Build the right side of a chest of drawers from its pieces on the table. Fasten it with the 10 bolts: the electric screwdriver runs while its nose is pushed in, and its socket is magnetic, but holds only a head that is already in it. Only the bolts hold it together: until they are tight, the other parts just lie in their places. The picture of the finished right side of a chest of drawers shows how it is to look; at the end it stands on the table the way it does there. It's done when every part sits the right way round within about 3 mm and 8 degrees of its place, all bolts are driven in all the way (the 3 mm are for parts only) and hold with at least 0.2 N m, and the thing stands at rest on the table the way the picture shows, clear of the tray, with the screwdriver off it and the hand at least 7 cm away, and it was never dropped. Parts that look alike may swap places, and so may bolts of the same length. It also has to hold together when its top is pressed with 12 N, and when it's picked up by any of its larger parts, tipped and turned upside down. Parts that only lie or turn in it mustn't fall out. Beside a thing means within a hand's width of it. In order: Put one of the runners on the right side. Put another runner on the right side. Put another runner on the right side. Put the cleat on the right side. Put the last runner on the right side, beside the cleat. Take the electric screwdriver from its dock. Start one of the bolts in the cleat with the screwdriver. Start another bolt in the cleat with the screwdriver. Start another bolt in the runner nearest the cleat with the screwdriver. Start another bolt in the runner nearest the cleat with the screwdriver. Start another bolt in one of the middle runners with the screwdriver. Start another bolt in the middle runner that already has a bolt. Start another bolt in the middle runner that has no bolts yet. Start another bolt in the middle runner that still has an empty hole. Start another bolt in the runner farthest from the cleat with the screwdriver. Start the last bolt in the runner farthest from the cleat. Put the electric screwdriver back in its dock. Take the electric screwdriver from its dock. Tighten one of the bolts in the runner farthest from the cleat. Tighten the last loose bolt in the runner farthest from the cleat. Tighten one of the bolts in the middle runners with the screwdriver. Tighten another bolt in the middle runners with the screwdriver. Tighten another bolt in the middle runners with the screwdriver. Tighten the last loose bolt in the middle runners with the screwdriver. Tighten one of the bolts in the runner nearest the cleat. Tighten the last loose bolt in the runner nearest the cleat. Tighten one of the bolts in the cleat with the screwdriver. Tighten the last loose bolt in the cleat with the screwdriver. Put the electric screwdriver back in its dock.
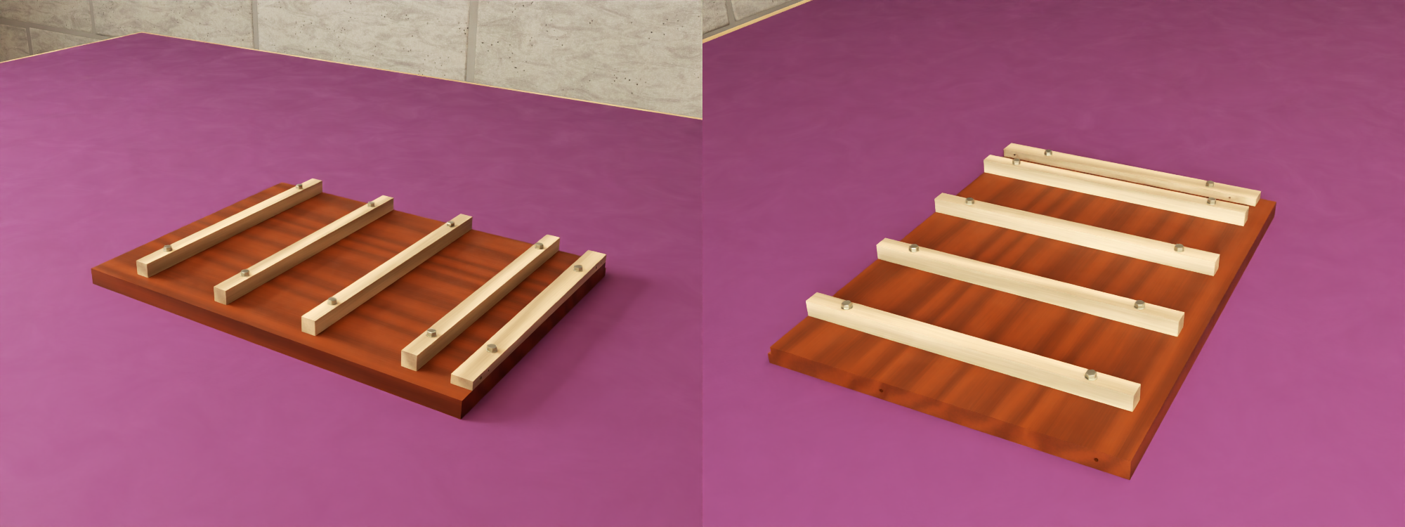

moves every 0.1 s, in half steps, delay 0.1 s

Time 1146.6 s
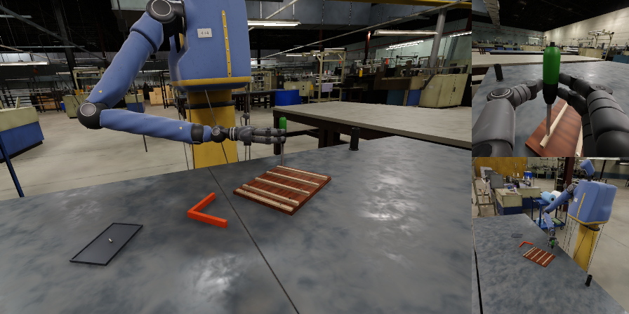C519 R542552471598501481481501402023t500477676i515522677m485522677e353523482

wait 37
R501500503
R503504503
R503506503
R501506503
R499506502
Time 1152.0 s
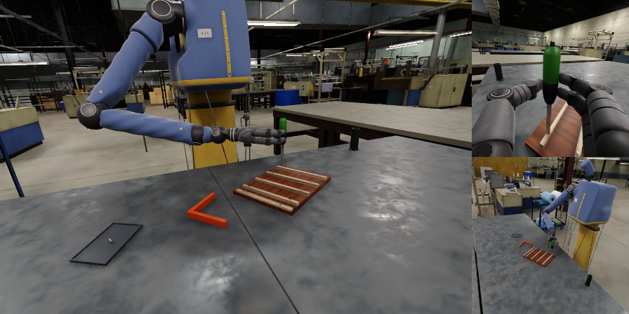C519 R542553471598501481481501402023t500477676i515522677m485522677e353523482

hold
hold
hold
hold
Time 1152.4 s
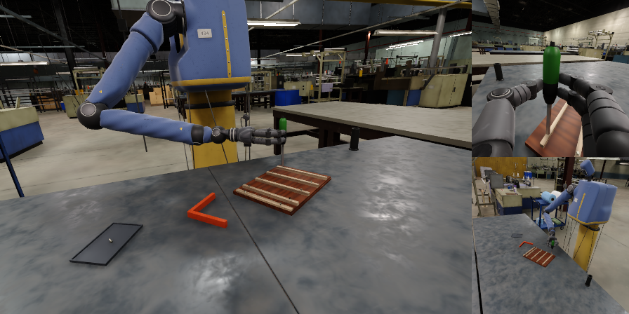C519 R542553471598501481481501402023t500477676i515522677m485522677e353523482

hold
hold
hold
hold
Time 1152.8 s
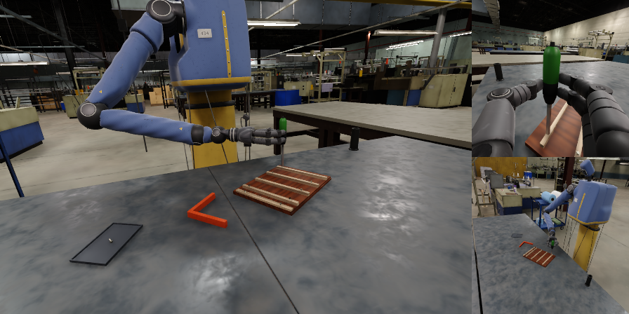C519 R542553471598501481481501402023t500477676i515522677m485522677e353523482

hold
hold
hold
hold
